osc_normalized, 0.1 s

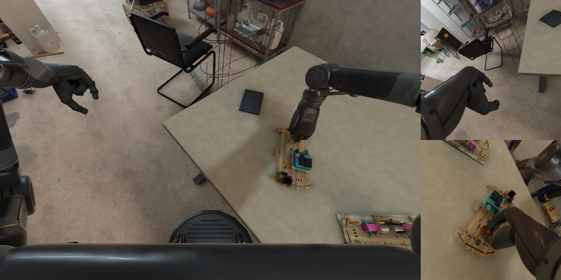R 445 -334 60, 23 -10 -97, -94 24 -25, 6, tips 16 35 124, 24 56 125, 6 57 125, -10 43 56, -22 42 51. L 413 330 257, 0 0 -100, -99 17 0, 23, tips 15 -21 124, 16 -74 126, 6 -44 74, -10 -41 66, -21 -39 60. Base. Head 0 55. Camera 93 0 583, 52 0 -85, 0 -100 0

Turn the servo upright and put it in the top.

[0.005, 0.001, 0.002, 0.039, 0.052, 0.005, 1.00, 0.000, 0.000, 0.000, 0.000, 0.000, 0.000, 0.000, 0.000, 0.000, 0.000, 0.000, 0.000, 0.000, 0.000, 0.000, 0.000, 0.000, 0.000, 0.000, 0.000, 0.000, 0.52, 0.000, 0.000, 0.000, 0.000, 0.000, 0.000, 0.000, 0.000, 0.000, 0.000, 0.000, 0.000, 0.000, 0.000, 0.000, 0.000, 0.000, 0.000, 0.000, 0.000]
